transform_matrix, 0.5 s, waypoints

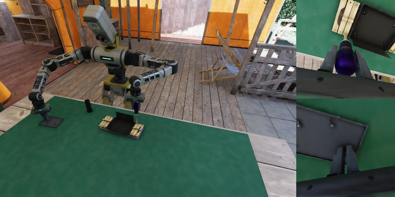R 511 -357 17, 0 0 -100, 56 -83 0, 6. L 357 331 181, 0 1 -100, 10 -99 -1, 35. Base. Camera 1111 638 852, -78 -23 -59, -30 95 2
right matrix: 0.828 0.561 0.000 0.511 0.561 -0.828 0.001 -0.357 0.001 0.000 -1.000 0.017; gripper: 0.006
left matrix: 0.995 0.102 -0.001 0.357 0.102 -0.995 0.008 0.331 0.000 -0.008 -1.000 0.181; gripper: 0.035
base: 0.000 0.000 0.000

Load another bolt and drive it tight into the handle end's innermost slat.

right matrix: 0.824 0.567 0.003 0.511 0.566 -0.824 0.013 -0.350 0.010 -0.009 -1.000 0.018; gripper: 0.004
left matrix: 0.995 0.101 -0.002 0.357 0.101 -0.995 -0.009 0.331 -0.003 0.009 -1.000 0.177; gripper: 0.000
